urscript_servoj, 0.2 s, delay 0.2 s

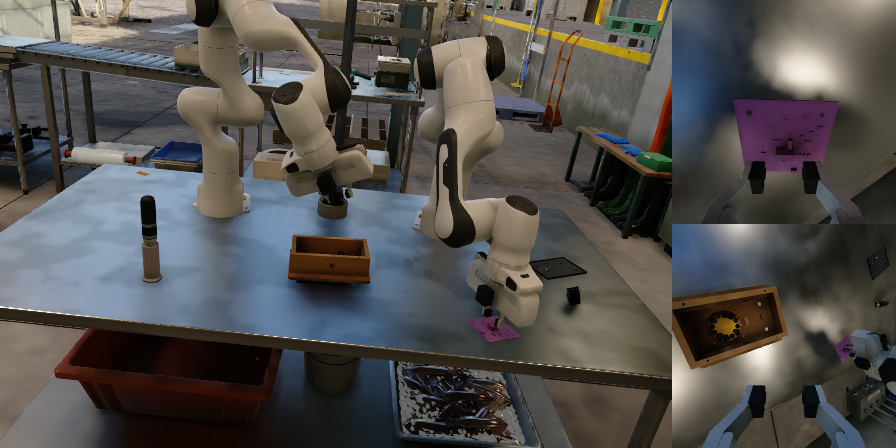R joints 4 11 33 122 33 50 20, 479 28 1010, -26 44 -86, 15 90 42, 32. L joints 27 35 -29 126 38 27 -96, 596 410 795, 0 -1 -100, 90 44 0, 32. Camera 1668 50 1460, -91 -2 -40, -6 99 9
servoj([0.0621, 0.1898, 0.5771, 2.1336, 0.5783, 0.8777, 0.3429]) # right
rq_move(154) # right
servoj([0.4753, 0.6108, -0.5098, 2.1962, 0.6658, 0.4794, -1.6779]) # left
rq_move(153) # left

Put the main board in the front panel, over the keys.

servoj([0.0622, 0.1902, 0.5772, 2.1330, 0.5781, 0.8786, 0.3431]) # right
servoj([0.4460, 0.6602, -0.4733, 2.1692, 0.6815, 0.4569, -1.7019]) # left
